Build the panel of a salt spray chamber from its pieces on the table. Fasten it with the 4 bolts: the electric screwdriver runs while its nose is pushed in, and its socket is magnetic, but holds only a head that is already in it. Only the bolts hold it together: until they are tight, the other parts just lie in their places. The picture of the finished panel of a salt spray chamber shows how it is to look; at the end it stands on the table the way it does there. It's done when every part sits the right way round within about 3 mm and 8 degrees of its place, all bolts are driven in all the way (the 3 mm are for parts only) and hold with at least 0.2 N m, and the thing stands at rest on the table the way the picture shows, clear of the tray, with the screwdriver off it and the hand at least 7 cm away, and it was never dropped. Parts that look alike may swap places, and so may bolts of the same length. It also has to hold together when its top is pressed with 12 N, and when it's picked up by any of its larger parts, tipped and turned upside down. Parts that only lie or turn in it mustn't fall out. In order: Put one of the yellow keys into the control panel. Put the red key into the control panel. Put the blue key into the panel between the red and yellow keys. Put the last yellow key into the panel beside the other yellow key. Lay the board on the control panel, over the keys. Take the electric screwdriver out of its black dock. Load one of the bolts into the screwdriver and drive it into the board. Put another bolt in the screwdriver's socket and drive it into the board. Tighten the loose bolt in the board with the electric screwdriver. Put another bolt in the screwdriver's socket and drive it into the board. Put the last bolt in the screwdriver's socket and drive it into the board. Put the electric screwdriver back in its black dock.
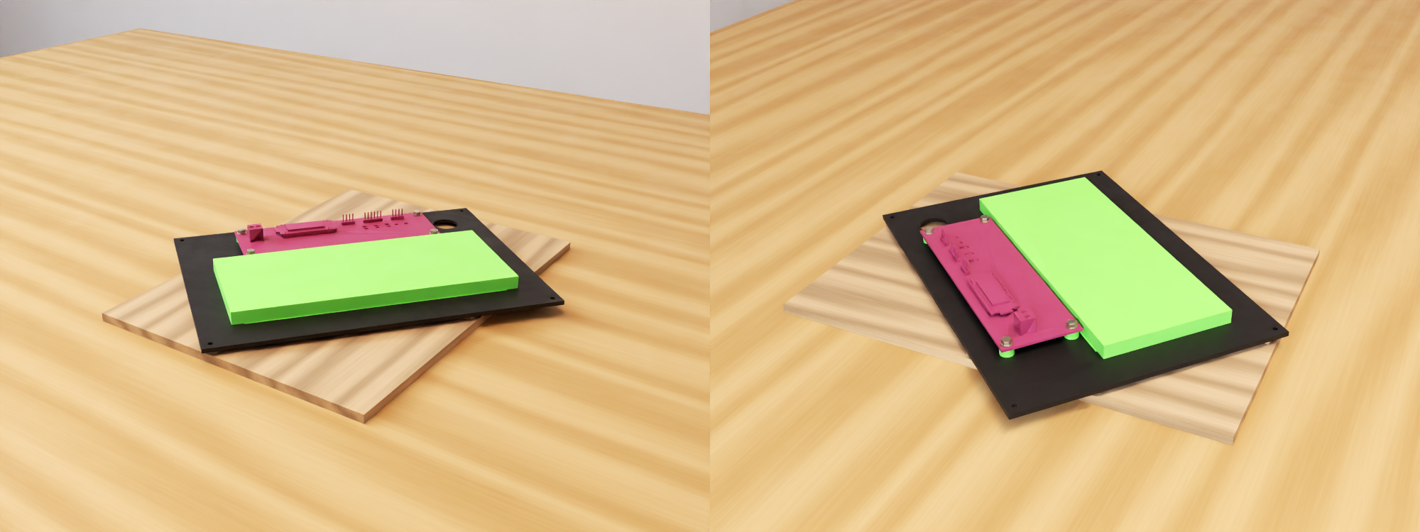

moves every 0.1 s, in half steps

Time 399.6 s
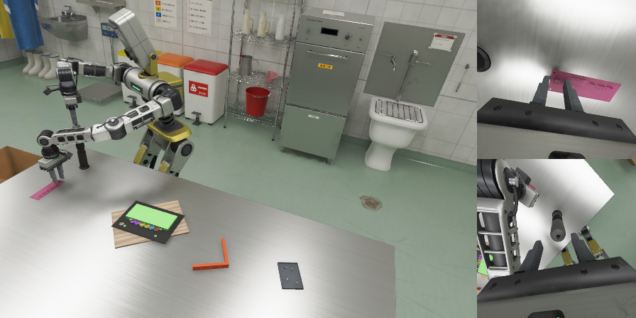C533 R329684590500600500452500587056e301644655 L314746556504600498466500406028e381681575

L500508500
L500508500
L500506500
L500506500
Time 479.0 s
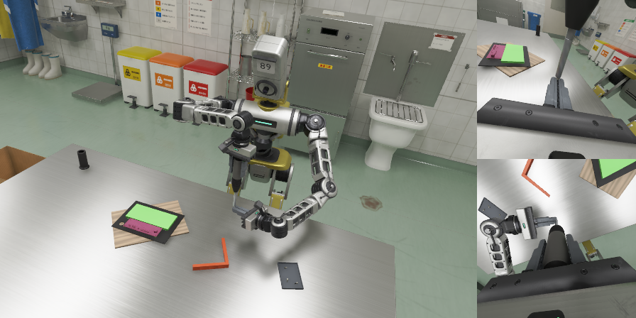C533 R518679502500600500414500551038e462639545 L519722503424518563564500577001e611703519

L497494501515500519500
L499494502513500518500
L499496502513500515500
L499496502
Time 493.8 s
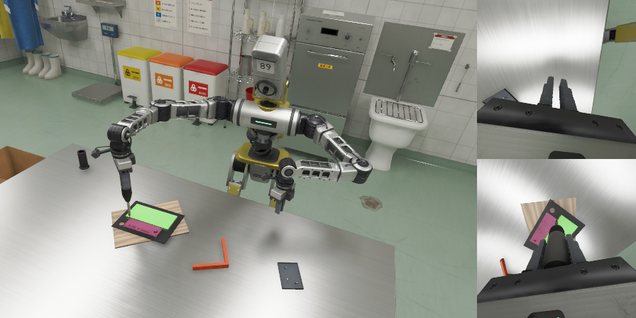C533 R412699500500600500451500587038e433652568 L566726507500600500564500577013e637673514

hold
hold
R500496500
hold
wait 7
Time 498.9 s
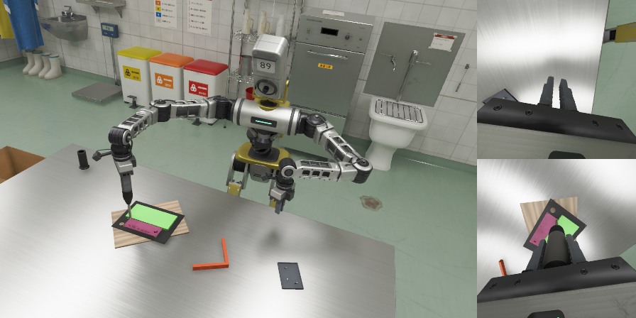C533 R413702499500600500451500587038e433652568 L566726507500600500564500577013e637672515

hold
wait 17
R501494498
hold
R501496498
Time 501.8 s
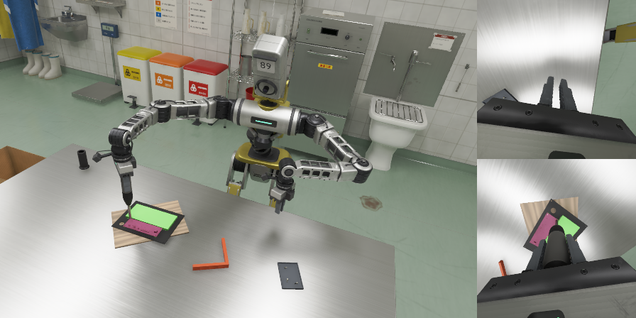C533 R413703499500600500451500587038e433653568 L566726507500600500564500577013e637672515

R500498500
hold
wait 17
R502500501
R500502500
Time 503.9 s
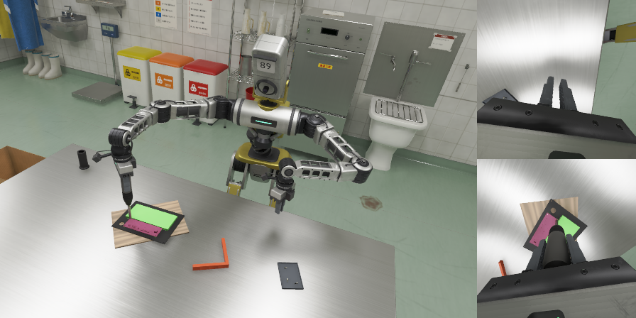C533 R413703499500600500451500587038e433653568 L566726507500600500564500577013e637672515

R499504502
R499506502
R499508502
R500508500
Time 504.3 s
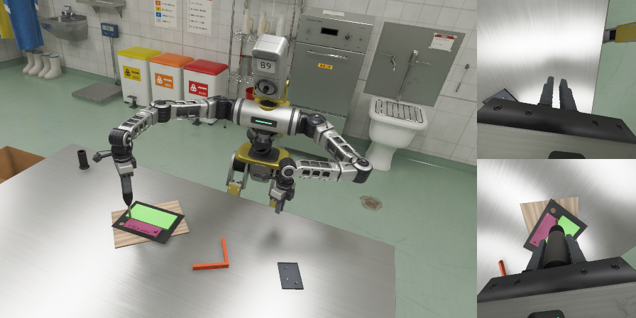C533 R413704499500600500451500587038e433653568 L566726507500600500564500577013e637672515

hold
hold
hold
hold
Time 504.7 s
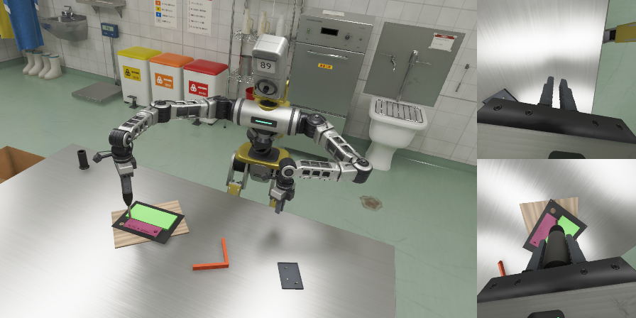C533 R413704499500600500451500587038e433653568 L566726507500600500564500577013e637672515

hold
hold
hold
R500506500
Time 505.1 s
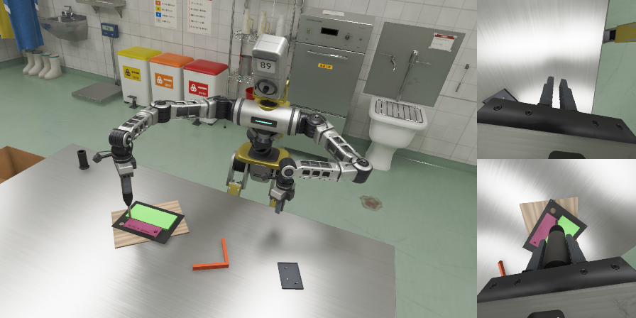C533 R413704499500600500451500587038e433653568 L566726507500600500564500577013e637672515

hold
R500500500
R500496500
hold
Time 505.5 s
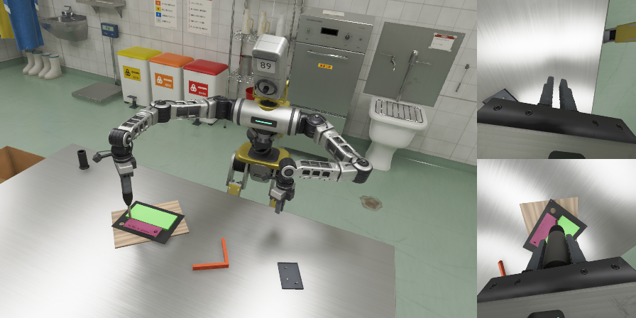C533 R413704499500600500451500587038e433653568 L566726507500600500564500577013e637672515

R500498500
hold
hold
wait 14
R500492500
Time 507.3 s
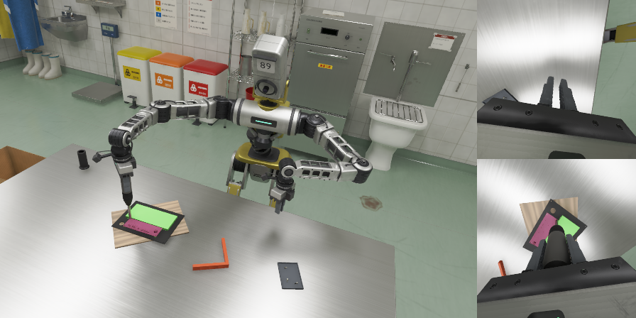C533 R413704499500600500451500587038e433653568 L566726507500600500564500577013e637672515

R498480499
R498472499
R500478500
R502490501
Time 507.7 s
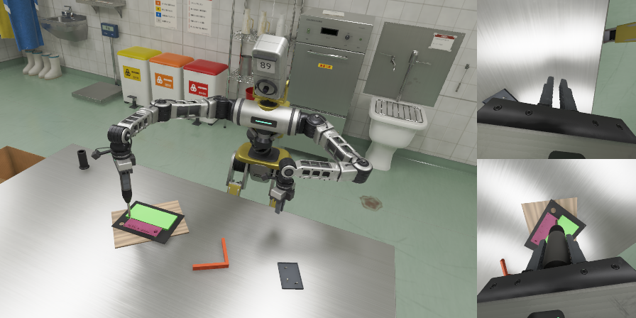C533 R413700499500600500451500587038e433652568 L566726507500600500564500577013e637672515

hold
hold
hold
hold
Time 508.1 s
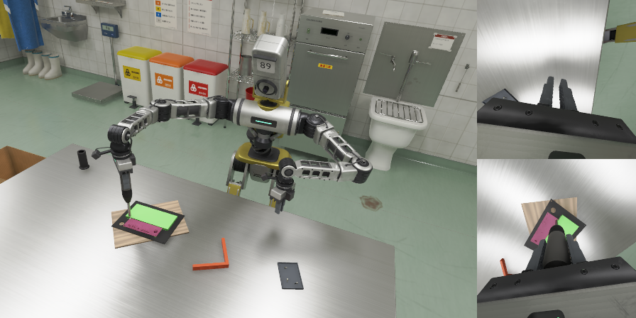C533 R413700499500600500451500587038e433652568 L566726507500600500564500577013e637672515

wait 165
R500496500
R500490500
R500482500
R500468500
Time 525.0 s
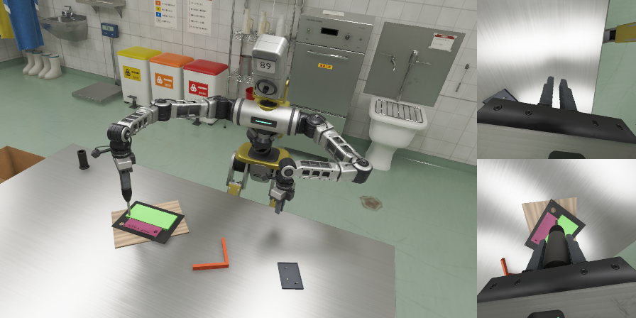C533 R413698499500600500451500587038e434651568 L566726507500600500564500577013e637672515

R500456500
R500438500
R500428500
R503428504
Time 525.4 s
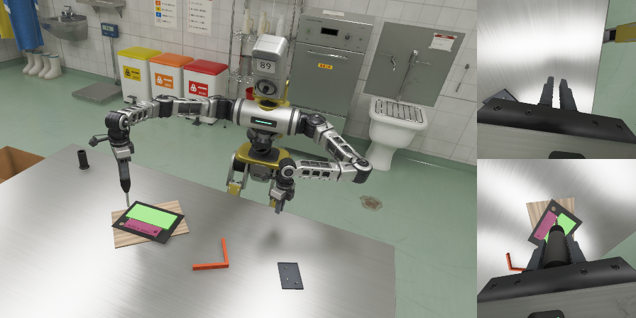C533 R412685499500600500451500587038e436646566 L566726507500600500564500577013e637672515

R504442506
R501460503
R500476500
R500488500
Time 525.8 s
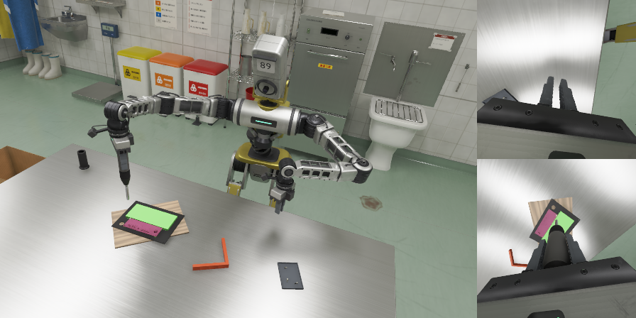C533 R413678500500600500451500587038e438642565 L566726507500600500564500577013e637672515

R500494500
hold
hold
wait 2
R497496505500502500500 L497500501 B500500492
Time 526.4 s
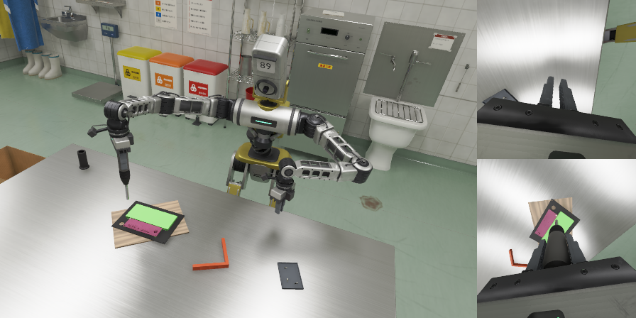C533 R413678500500600500451500587038e438642564 L566726507500600500564500577013e637672515

R485496521500506500500 L485500499500504500500 B500500476
R464498549500510500500 L466500496500510500500 B500500458
R453498571498512499500 L454498497500514500500 B500500446
R462498566498512499500 L459498502500512500500 B500500444
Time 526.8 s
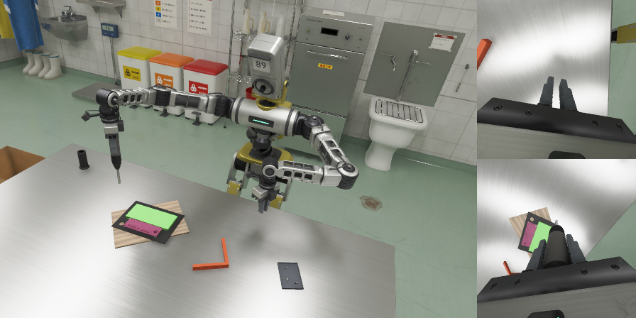C533 R394678530500600500469500595038e429643586 L546726506500600500578499563013e621673504

R484494537 L477498502 B500500451
R505494494502500501500 L503500499 B500500466
R523496454502492501500 L527500496499494502500 B500500485
R534496428500488500500 L544502493499488502500
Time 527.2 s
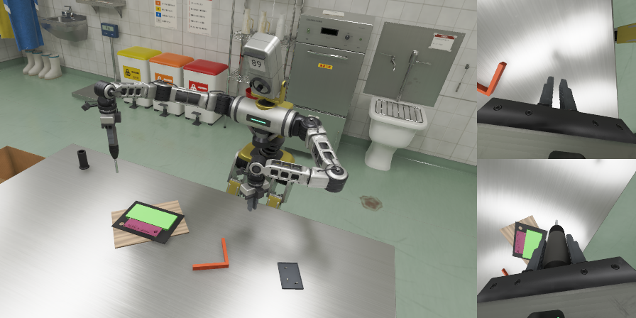C533 R389678541500600500476500597038e428643600 L539726507500600500582500557013e609673497

R533496429500488500500 L544502493500486500500
R521496454500492500500 L530500497
R507498481500496500500 L513498502500496500500
hold
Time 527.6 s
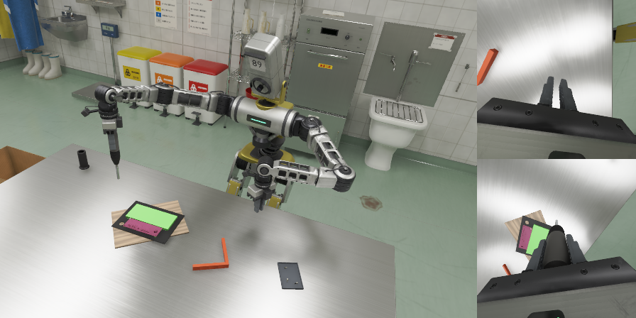C533 R393678532500600500471500596038e431642590 L544726506500600500578500562013e616673499

L502500501
R503496499
hold
R501496498
R500496500
